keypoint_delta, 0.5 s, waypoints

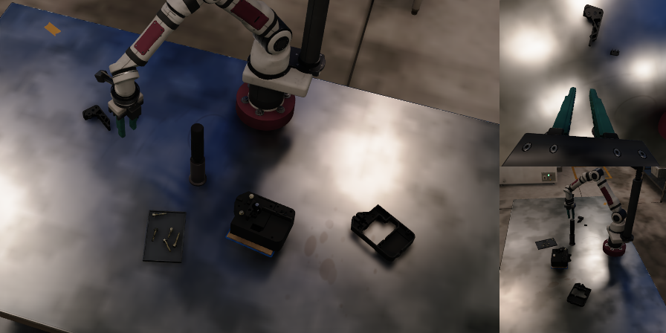R -243 1451 1202, -6 99 12, 70 -4 71, 26. Camera 1568, 4 80 60, 100 -5 0

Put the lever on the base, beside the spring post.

R407563630498499493506503483
